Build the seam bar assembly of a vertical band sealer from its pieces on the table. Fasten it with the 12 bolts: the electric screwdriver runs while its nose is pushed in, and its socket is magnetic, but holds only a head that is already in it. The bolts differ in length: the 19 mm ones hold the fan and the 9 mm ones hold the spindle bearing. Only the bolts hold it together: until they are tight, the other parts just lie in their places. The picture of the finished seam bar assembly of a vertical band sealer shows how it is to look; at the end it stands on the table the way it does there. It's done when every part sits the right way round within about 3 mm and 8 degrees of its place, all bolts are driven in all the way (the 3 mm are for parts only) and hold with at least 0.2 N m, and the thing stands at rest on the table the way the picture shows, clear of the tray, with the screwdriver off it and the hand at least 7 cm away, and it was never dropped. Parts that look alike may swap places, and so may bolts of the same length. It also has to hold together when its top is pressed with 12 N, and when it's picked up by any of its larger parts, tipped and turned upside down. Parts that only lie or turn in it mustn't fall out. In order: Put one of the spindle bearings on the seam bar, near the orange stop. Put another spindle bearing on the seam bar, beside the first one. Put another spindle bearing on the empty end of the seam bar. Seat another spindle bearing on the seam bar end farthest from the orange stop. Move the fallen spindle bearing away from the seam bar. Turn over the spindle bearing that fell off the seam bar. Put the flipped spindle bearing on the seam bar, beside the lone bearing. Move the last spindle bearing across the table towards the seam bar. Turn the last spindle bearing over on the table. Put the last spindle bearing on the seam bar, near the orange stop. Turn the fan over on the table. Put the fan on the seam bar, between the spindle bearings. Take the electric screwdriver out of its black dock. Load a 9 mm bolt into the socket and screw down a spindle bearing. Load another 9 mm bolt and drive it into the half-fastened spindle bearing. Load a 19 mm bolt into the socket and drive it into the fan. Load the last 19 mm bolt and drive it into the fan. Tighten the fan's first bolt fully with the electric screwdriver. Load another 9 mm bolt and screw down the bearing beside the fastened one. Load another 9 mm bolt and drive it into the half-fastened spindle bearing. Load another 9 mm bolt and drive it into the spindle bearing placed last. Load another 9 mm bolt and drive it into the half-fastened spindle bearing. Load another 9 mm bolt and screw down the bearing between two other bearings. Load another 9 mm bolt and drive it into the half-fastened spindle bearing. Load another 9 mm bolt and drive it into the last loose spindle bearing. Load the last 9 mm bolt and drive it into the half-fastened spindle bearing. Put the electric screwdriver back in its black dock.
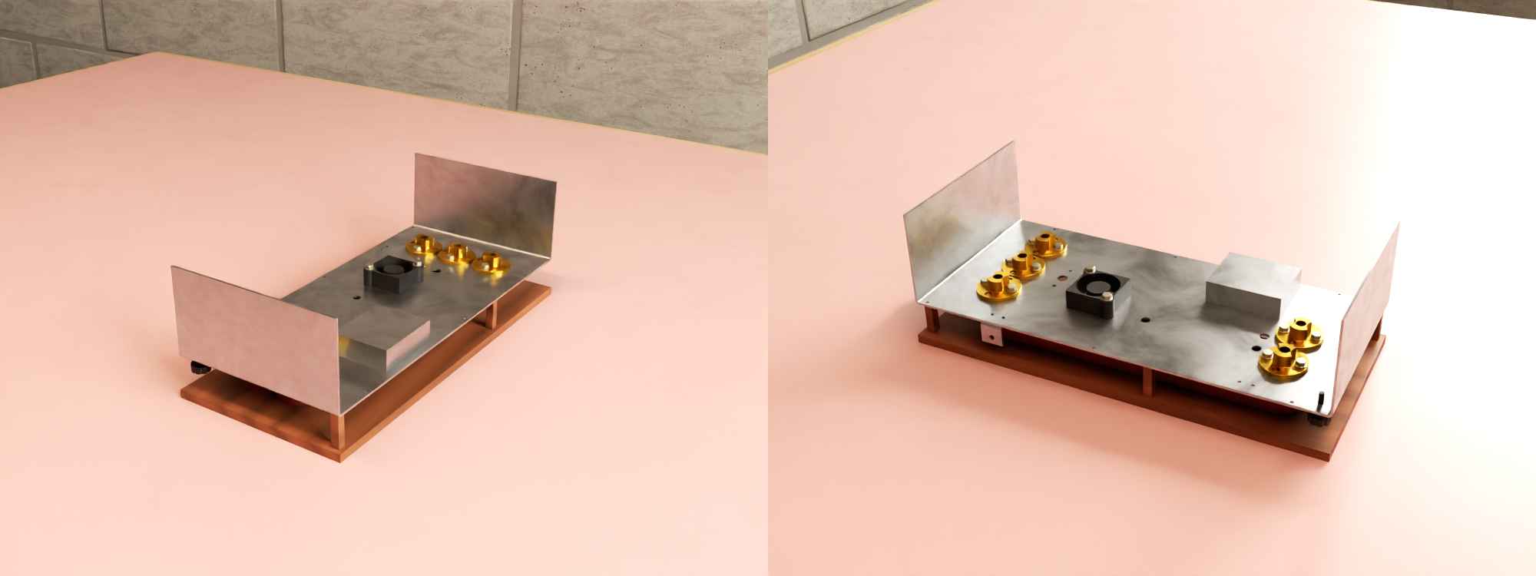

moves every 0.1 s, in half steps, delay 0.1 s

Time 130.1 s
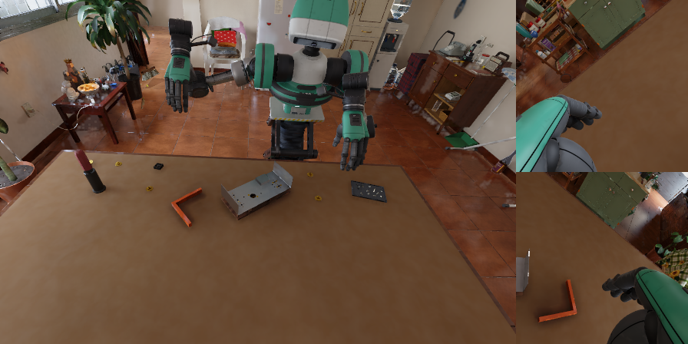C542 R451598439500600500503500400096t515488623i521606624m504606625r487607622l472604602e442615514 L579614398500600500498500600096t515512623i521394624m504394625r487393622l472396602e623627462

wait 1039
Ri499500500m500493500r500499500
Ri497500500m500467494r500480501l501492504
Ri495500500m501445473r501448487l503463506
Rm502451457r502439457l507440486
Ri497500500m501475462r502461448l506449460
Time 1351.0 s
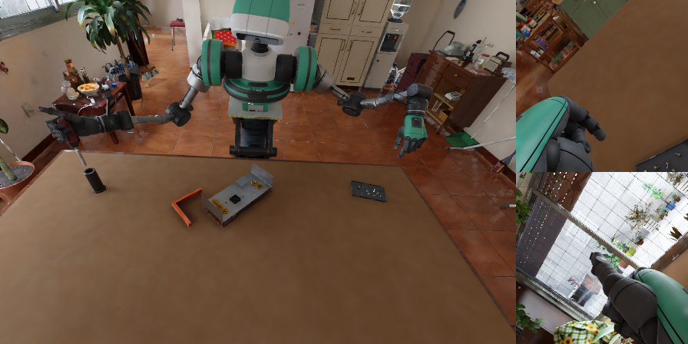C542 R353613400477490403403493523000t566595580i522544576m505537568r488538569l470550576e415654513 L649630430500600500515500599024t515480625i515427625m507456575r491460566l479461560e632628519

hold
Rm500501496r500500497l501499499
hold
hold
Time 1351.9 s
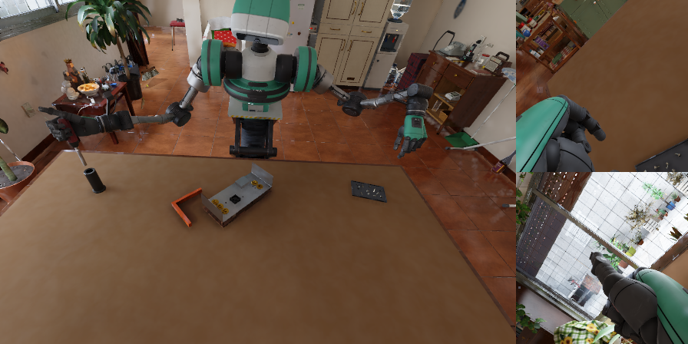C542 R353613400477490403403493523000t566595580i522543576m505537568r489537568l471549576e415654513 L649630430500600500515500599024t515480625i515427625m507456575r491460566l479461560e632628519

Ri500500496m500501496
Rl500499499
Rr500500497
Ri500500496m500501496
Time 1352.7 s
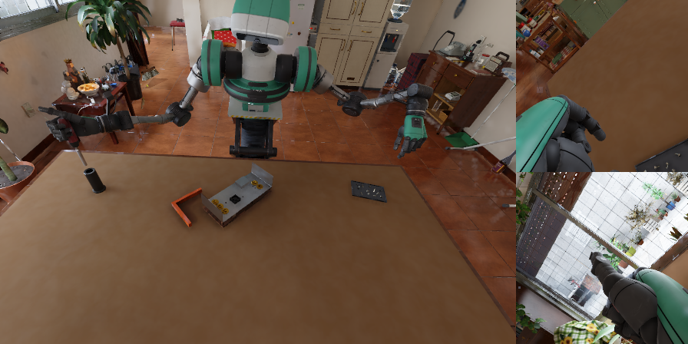C542 R353613400477490403403493523000t566594579i522543575m505536567r489536567l471548575e415654513 L649630430500600500515500599024t515480625i515427625m507456575r491460566l479461560e632628519

Rr500500497
hold
Rl500499499
Rm500501496
Rr500500497
hold
Rl500499498
Rm500501496
hold
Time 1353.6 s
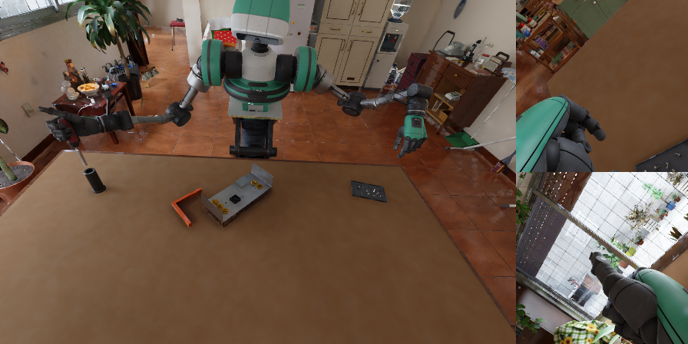C542 R353613400477490403403493523000t566594579i521542575m505536567r489536567l471547575e415654513 L649630430500600500515500599024t515480625i515427625m507456575r491460566l479461560e632628519

Ri501500496r500500497
hold
B500503500
Rm500501496 B500513500
R503496502i500500496 B500526500
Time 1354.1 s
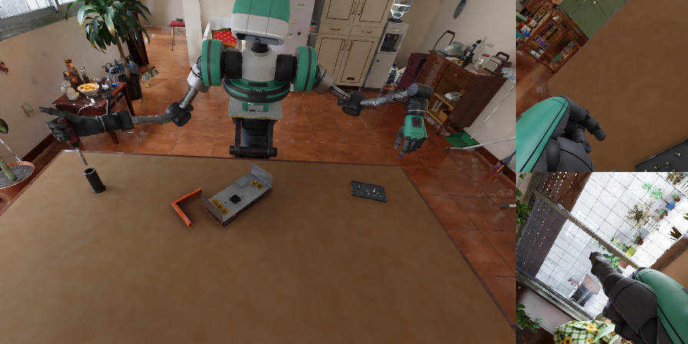C542 R353614400477490403403493523000t566594579i522542575m505536566r489536567l471547574e416654513 L650630430500600500515500599024t515480625i515427625m507456575r491460566l479461560e632628519

B500539500
Rr500500497 B500547500
B500552500
B499551499
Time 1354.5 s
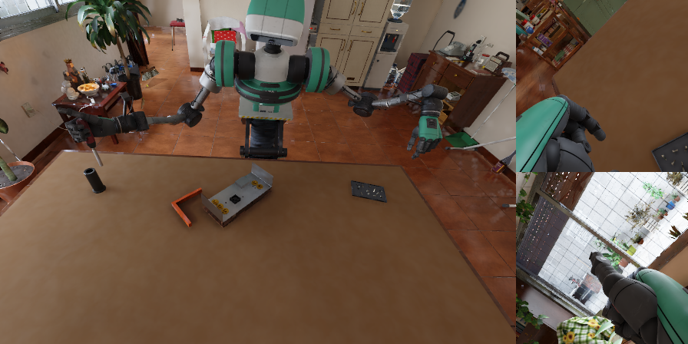C542 R370613401478490403403492523000t566594579i522542574m505536566r489535566l471547574e429654514 L666630430500600500515500599024t515480625i515427625m507456575r491460566l479461560e646628520

B499546499
B500536500
B500524500
hold
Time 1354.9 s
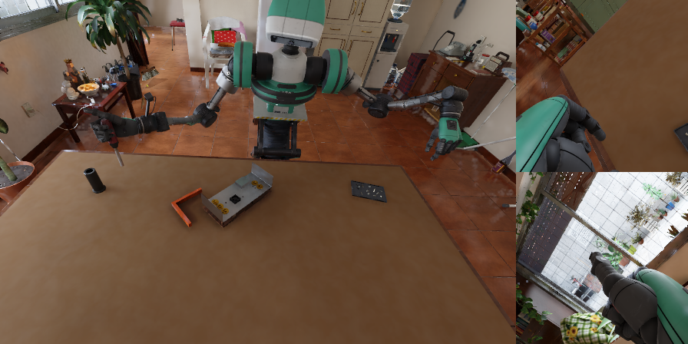C542 R387613402477490403403492523000t566594579i522542574m505536566r489535566l471547574e448655514 L684631431499600500515500599024t515480625i515427625m507456575r491460566l479461560e664628520

R491504499
hold
hold
hold
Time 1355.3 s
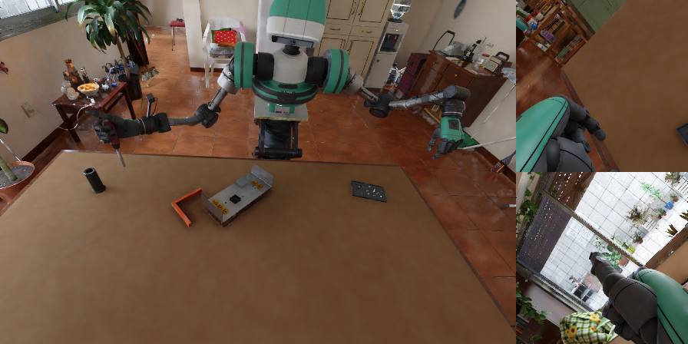C542 R387614402477490403403493524000t566594579i522542574m505536566r489535566l471547574e450654514 L683630431500600500515500599024t515480625i515427625m507456575r491460566l479461560e667628520

hold
hold
hold
hold
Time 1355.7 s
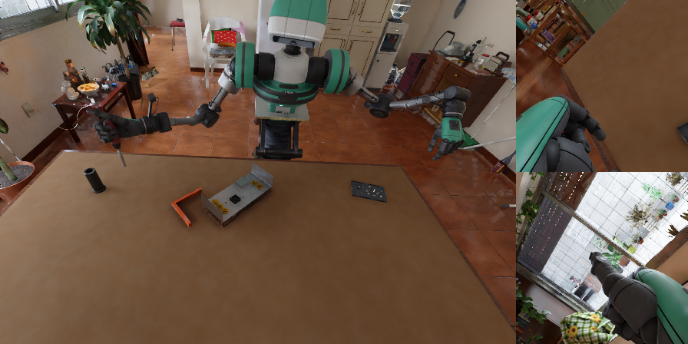C542 R388613402477490403403493524000t566594579i522542574m505536566r489535566l471547574e450654514 L684630431500600500515500599024t515480625i515427625m507456575r491460566l479461560e667628520

hold
hold
hold
hold
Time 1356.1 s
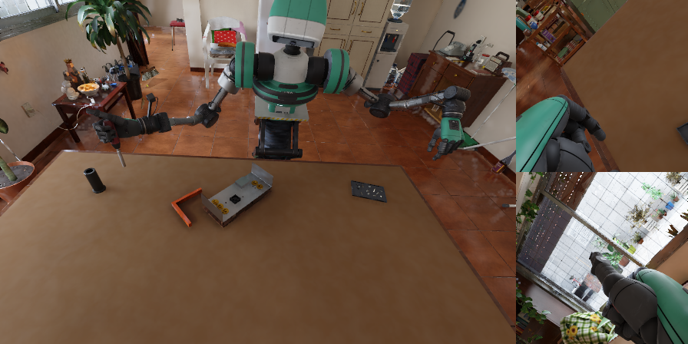C542 R387613402477490403403493524000t566594579i522542574m505536566r489535566l471547574e450654514 L684630431500600500515500599024t515480625i515427625m507456575r491460566l479461560e667628520

hold
hold
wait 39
Le509484516
Le517468528
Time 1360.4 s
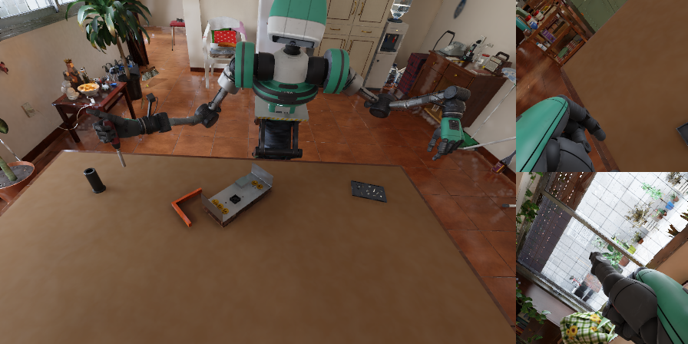C542 R387613402477490403403493524000t566594579i522542574m505536566r489535566l471547574e450654514 L684630431500600500515500599024t515480625i515427625m507456575r491460566l479461560e667628520

Le521458533
Le518460531
Le516460527
Le513460523
